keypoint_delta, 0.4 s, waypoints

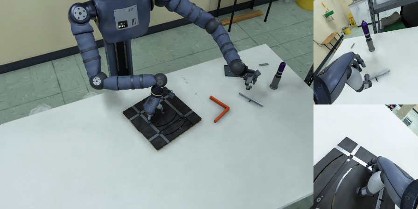R 0 1330 1024, 25 97 2, -73 20 -65, 52, tips 15 1 124, 15 93 125, 6 44 74, -9 41 66, -21 40 60. L 529 1262 1187, 24 95 -19, -63 1 -78, 13, tips 17 -27 107, 17 -67 108, 7 -43 74, -9 -40 66, -21 -39 60. Base. Camera 1369, 0 77 64, 100 0 0

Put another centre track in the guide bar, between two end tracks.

R499496501498501495505500501t500501500i500499500m500500500r500500500l500500500 L500510501497500496502500503t500500500i500500500m500500500r500500501l500500499 B500500500
